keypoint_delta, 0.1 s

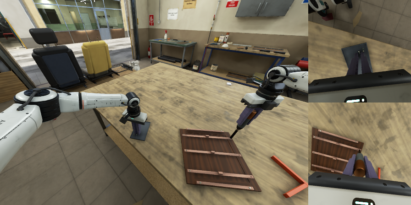R 461 409 352, 0 100 0, 100 0 5, 30. L -106 557 395, 0 100 0, -95 0 31, 11. Base. Camera 1333, 0 62 78, 100 0 0

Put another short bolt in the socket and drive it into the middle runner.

R500500500530500502470501498 L500500500504500499496500501 B500500500
